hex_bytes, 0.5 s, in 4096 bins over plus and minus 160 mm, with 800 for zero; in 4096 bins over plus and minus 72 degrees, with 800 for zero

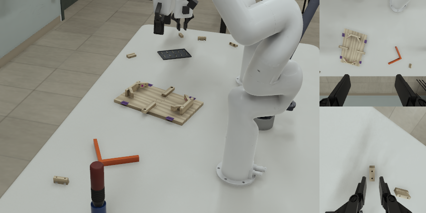R 153 833 2262, 1 100 0, 96 0 28, 28. L 29 497 1346, 0 100 0, -24 0 -97, 89. Camera 896, 2 51 86, 100 -4 0

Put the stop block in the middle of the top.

8017FB822805800802AF6800802800800800800000
